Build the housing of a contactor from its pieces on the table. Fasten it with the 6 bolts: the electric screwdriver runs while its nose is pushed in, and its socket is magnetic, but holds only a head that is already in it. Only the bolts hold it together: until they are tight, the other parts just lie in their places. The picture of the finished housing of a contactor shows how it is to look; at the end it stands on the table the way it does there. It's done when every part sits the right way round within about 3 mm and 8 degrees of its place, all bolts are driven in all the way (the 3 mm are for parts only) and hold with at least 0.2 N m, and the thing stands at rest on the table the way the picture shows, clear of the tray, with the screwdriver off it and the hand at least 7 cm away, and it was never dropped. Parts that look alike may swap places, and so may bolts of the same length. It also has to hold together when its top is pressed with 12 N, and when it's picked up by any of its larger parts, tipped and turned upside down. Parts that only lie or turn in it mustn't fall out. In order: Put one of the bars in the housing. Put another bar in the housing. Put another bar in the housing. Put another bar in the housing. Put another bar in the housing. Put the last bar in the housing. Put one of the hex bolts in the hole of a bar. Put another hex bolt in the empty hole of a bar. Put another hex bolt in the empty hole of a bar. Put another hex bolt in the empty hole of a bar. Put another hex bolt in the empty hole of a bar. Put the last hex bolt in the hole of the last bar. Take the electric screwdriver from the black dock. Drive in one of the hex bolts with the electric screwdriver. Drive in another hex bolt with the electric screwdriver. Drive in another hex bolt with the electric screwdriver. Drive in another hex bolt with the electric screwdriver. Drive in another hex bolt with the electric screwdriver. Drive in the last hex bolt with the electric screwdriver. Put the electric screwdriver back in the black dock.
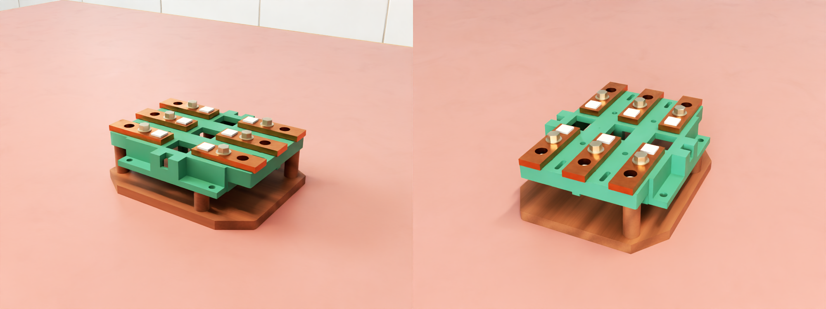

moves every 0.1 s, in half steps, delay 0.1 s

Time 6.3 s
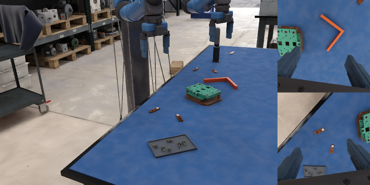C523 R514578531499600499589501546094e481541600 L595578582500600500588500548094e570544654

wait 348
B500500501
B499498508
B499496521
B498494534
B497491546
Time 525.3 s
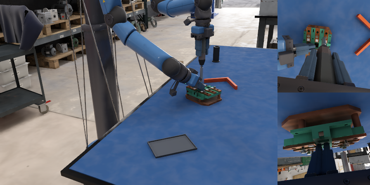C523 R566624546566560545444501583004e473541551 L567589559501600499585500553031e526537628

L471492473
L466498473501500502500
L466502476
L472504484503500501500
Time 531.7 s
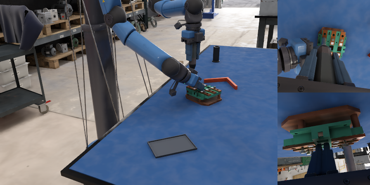C523 R565624546566560545444501583004e473541551 L556592550500600499585501553031e524536623

L501512502
hold
L503508501
L503510501
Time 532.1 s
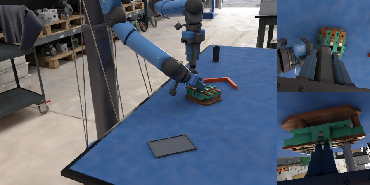C523 R565624546566560545444501583004e473541551 L556592551500600499585501553031e524536624

hold
hold
L503510501
hold
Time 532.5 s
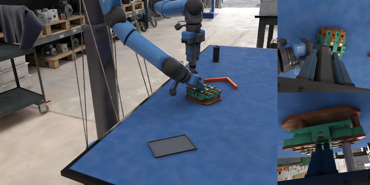C523 R565624546566560545444501583004e473541551 L556593551500600499585501553031e524536624

hold
L502510499
hold
hold
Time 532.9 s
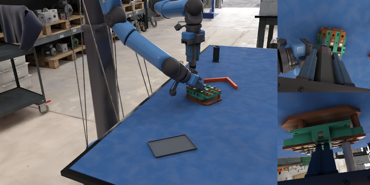C523 R565624546566560545444501583004e473541551 L556593550500600499585500553031e524536624

L503510501
hold
hold
L503510501
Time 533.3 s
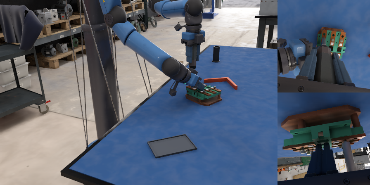C523 R565624546566560545444501583004e473541551 L556593550500600499585501553031e524536623

hold
hold
L503510501
hold
